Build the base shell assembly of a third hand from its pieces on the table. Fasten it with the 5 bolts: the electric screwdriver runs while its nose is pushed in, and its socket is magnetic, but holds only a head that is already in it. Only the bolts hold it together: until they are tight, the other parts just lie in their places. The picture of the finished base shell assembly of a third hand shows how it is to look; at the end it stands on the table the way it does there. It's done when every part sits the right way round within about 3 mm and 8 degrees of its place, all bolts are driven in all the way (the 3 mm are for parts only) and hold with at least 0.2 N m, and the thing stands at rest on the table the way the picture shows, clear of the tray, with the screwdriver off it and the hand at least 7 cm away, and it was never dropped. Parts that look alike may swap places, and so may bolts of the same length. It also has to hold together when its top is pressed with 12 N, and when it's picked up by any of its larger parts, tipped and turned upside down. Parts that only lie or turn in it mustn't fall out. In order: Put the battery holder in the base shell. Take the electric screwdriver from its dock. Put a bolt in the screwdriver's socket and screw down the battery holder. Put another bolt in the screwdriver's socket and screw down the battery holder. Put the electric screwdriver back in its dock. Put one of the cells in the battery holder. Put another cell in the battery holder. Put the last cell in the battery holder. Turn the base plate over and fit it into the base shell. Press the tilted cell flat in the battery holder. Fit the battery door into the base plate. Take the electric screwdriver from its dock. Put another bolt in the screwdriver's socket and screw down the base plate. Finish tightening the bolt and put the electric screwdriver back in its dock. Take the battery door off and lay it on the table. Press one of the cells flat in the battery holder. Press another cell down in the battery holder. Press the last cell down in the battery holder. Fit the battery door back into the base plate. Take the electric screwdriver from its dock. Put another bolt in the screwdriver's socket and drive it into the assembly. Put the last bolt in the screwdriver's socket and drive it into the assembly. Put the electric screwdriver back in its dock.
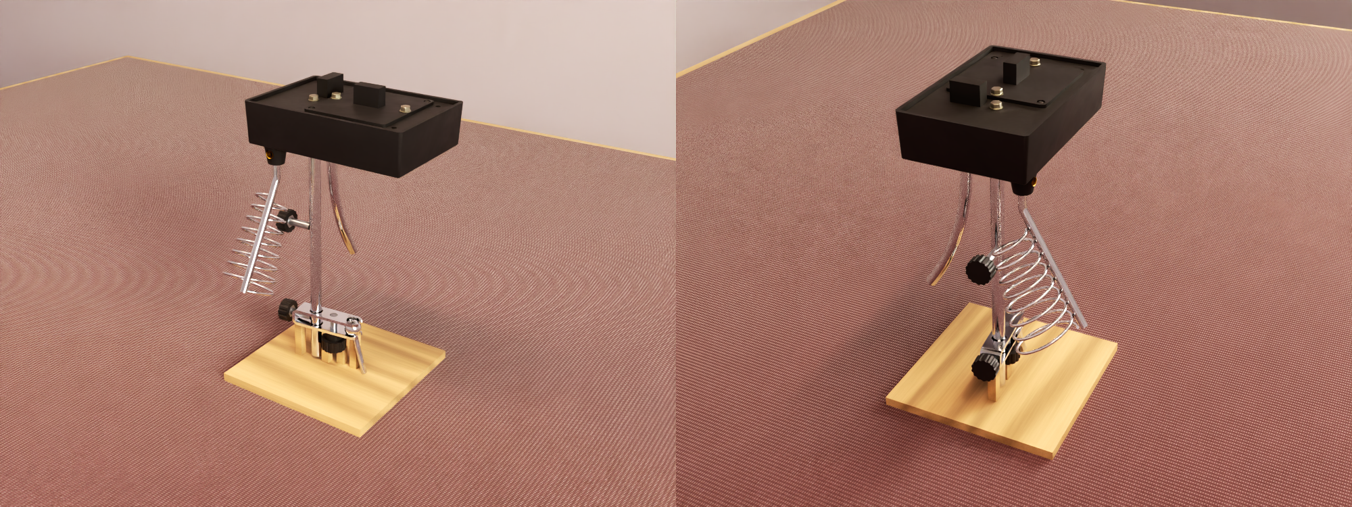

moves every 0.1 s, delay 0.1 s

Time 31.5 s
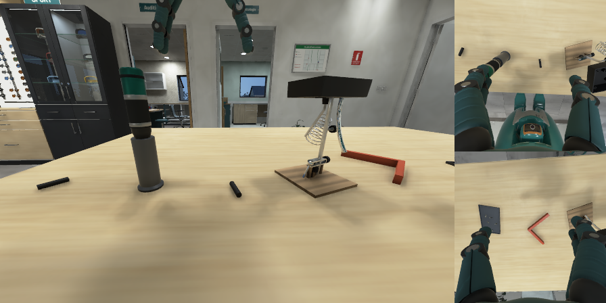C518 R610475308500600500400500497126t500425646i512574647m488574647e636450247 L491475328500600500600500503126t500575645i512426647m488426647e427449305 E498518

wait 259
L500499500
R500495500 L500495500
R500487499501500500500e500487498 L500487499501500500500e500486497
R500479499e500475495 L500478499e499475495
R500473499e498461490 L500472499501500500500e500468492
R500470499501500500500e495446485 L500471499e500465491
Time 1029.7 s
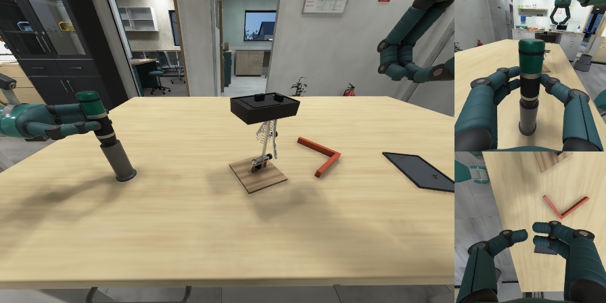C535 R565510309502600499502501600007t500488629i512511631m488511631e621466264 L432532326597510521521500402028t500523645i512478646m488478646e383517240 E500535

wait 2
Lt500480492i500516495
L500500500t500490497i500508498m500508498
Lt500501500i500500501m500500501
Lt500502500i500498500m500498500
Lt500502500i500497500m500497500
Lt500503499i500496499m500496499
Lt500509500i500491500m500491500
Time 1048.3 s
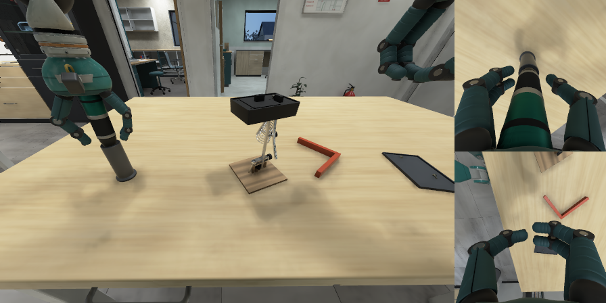C535 R565510309502600499502501600007t500488629i512511631m488511631e621466264 L433540326495600497414494450052t500535645i512466647m488466647e387481271 E500535

hold
L500503500
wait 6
Le502513499
hold
hold
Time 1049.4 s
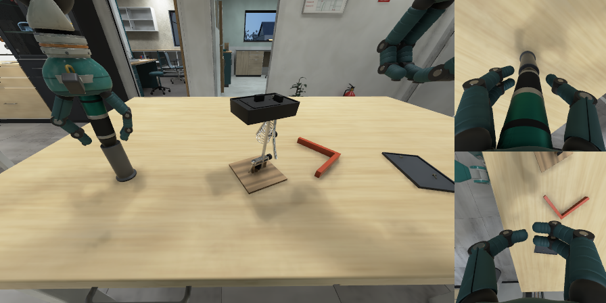C535 R565511309502600499502501600007t500488629i512511631m488511631e621466264 L433540326495600497414495450052t500535645i512466647m488466647e387483270 E500535

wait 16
Li500501500m500501500
Lt500495500i500505500m500505500
hold
Lt500495500i500505500m500505500
Li500503499m500503499
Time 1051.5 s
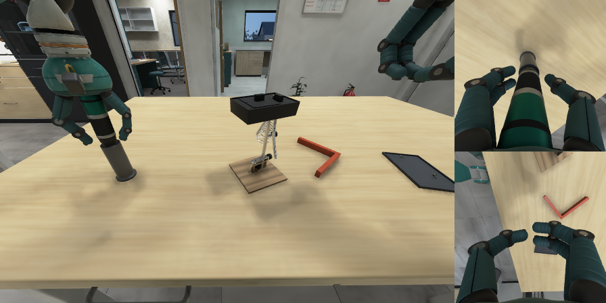C535 R565510309502600499502501600007t500488629i512511631m488511631e621466264 L433540326495600497414495450045t500532645i512469647m488469647e388484270 E500535

Lt500490498i500508498m500508498
Lt500484496i500512497m500512497
Lt500480493i500515496m500515496
Lt500483494i500515496m500514496
Lt500483493i500514496m500514496
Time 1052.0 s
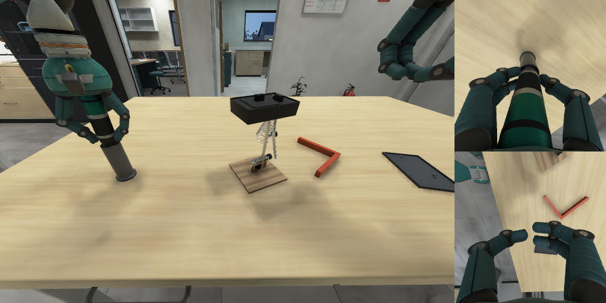C535 R565510309502600499502501600007t500488629i512511631m488511631e621466264 L433540326495600497414495450025t500521644i512479645m488479645e388484270 E500535

Lt500483494i500514496m500514496
Lt500484495i500513497m500513497
Lt500486495i500512497m500512497
Lt500487495i500511497m500511497
Lt500489496i500509497m500509497
Lt500491497i500507498m500508498
Lt500492497i500506498m500507498
Lt500493498m500506499
Lt500494498i500505499m500505499
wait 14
Lt500494499
hold
hold
hold
Lt500495499i500504499m500504499
Lt500496499
Lt500497499i500503499m500503499
hold
hold
hold
Lm500504499
Lt500495498i500504499
Lt500494498i500505499m500505499
hold
Li500506499m500506499
hold
hold
Li500505499
Lt500495499m500505499
Li500504499m500504499
Lt500496499
hold
Lt500497499i500503499m500503499
hold
hold
hold
Lt500496499m500504499
Lt500495499i500504499
hold
hold
Lt500496499
hold
Lt500497499i500503499
Lm500503499
hold
hold
Lt500496499
Li500504499m500504499
hold
L499498500
L500491500
L500484500
L501480501
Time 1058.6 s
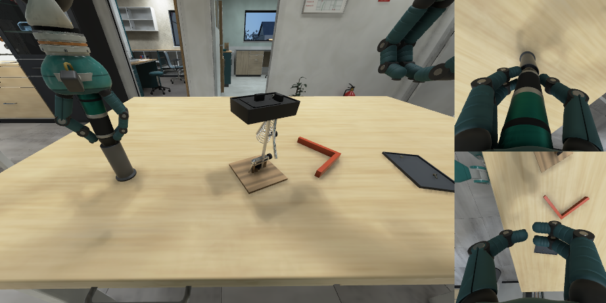C535 R565510309502600499502501600007t500488629i512511631m488511631e621466264 L433540326495600497414494450027t500522645i512478646m488478646e388483270 E500535

L501480501
L501481501i500504499
L501487500
Lm500504499
L500498500
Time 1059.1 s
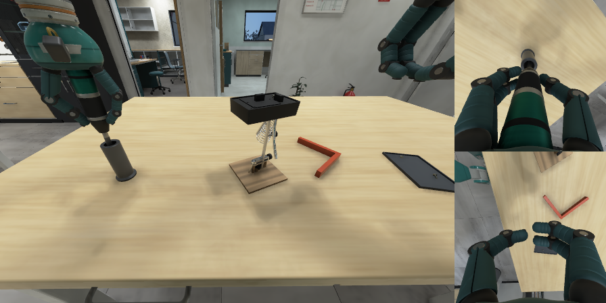C535 R565510309502600499502501600007t500488629i512511631m488511631e621465264 L434530326495600497414494450027t500522645i512478646m488478646e388479271 E500535

Lt500497499
hold
L500500500i500503499
Lm500503499
hold
hold
Lt500496499
hold
Lm500504499
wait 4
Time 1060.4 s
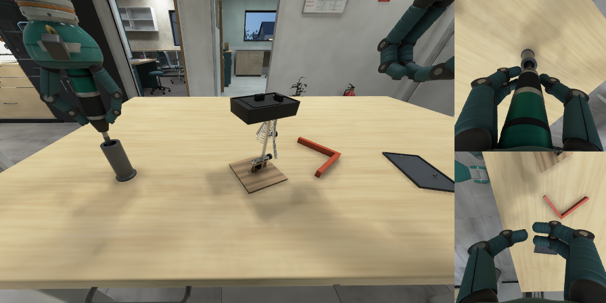C535 R565510309502600499502501600007t500488629i512511631m488511631e621465264 L433529326495600497414494450027t500522645i512478646m488478646e388479271 E500535

Lt500497499m500503499
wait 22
Lt500496499
hold
hold
hold
hold
Lt500492497i500506498m500507498
Lt500487495i500511497m500511497
Lt500486494i500512496m500512496
Lt500486495m500512496
hold
Li500511497
hold
hold
Lt500487496m500511497
Li500510497
Lt500488496
Lm500510497
Lt500489496i500509497
Lt500490496i500508497m500509497
Lt500490497
Li500508498
hold
hold
hold
Lt500490497m500508498
Lt500491497i500507498
hold
Lm500508498
Lt500492498m500507498
hold
Li500506498
Lt500493497
Lm500506498
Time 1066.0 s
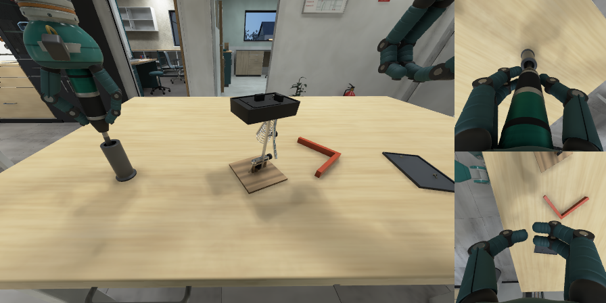C535 R565510309502600499502501600007t500488629i512511631m488511631e621466264 L433530326495600497414494450026t500522645i512479647m488479647e388479271 E500535

Lt500494498i500505498
Lt500492498i500506498
Lt500490497i500507498m500508498
hold
hold
Lt500491497
Lt500492497m500507497
Li500506498
hold
Li500507498
Lt500490497i500508498m500508498
Lm500509498
hold
hold
Lt500491497i500507498m500508497
hold
Lt500492498i500506498m500507498
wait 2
Lt500493497
Li500505498m500506498
Lt500494498
L500495500t500492498i500506498
L501484500t500490497i500507498m500508497
L501473500e500484503
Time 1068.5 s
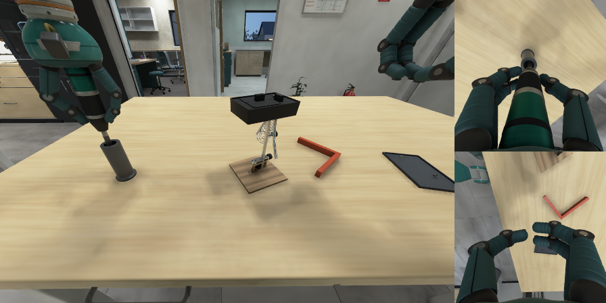C535 R565510309502600499502501600007t500488629i512511631m488511631e621466264 L433529326495600497414494450026t500522645i512479646m488479647e388479272 E500535

L501467500e500475503
L501464500t500491497e500471503
L501461501e500469502
L501459501501500499500e500469500
L500455501501500498500e500467498
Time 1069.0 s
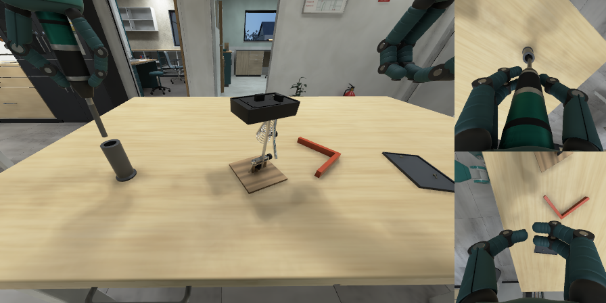C535 R565510309502600499502501600007t500488629i512511631m488511631e621466264 L434509326495600497414495450026t500522645i512479646m488479646e388466273 E500535

L499454501501500498500e501467498
L499456500501500498500e502469497
L499458500e502469495
L500463500501500499500
L501475500e503485498
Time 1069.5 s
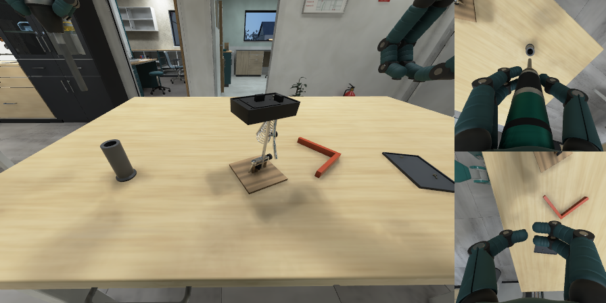C535 R565510310502600499502501600007t500488629i512511631m488511631e621465264 L434486327499600499414499450026t500522645i512479646m488479646e388448271 E500535

L501486500501500499500
hold
hold
hold
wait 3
Lm500507498
